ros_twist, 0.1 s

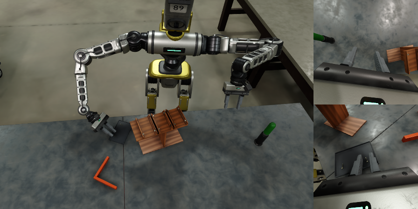R 433 -330 798, 33 75 -57, 92 -40 0, 20. L 408 291 1063, 42 0 -91, 0 -100 0, 50. Base. Camera 1067 -77 1880, -62 0 -78, -4 100 3

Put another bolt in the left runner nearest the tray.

right_twist: {linear: {x: -0.006, y: 0.000, z: -0.035}, angular: {x: 0.00, y: 0.00, z: 0.31}}
right_gripper: {position: 0.013}
left_twist: {linear: {x: 0.000, y: 0.000, z: 0.000}, angular: {x: 0.00, y: 0.00, z: 0.00}}
left_gripper: {position: 0.050}
cmd_vel: {linear: {x: 0.000, y: 0.000}, angular: {z: 0.00}}
